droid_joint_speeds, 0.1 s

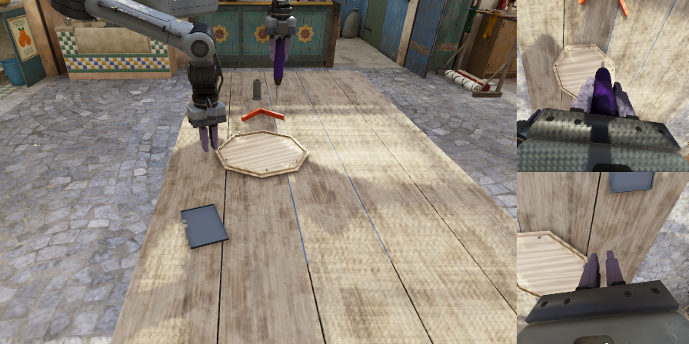R joints 82 53 -105 98 -69 -8 -22, 461 -320 133, 1 0 -100, -41 -91 -1, 16. L joints 119 16 -120 111 -61 19 138, 426 60 307, 0 0 -100, 70 71 0, 34. Torso joints 479. Base. Camera 1107 -911 595, -52 66 -54, 78 62 1

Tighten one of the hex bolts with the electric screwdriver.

[-0.01, -0.03, 0.01, 0.00, 0.01, 0.00, 0.03, 0.83, 0.01, 0.03, -0.02, 0.01, -0.01, 0.00, -0.02, 0.99, 0.000, 0.027, 0.022, -0.37]
